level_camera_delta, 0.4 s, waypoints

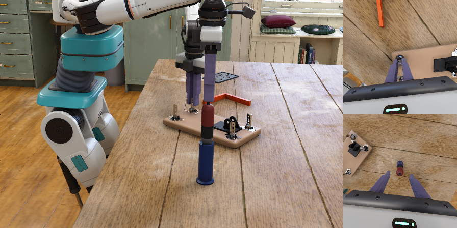R 98 364 1089, 0 100 1, -10 1 -99, 70. L 83 559 1553, 1 100 1, 76 0 -65, 15. Base. Camera 619, 0 36 93, 100 -1 0

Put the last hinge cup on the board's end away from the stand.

R500500500 L499501499500500500515 B500500500
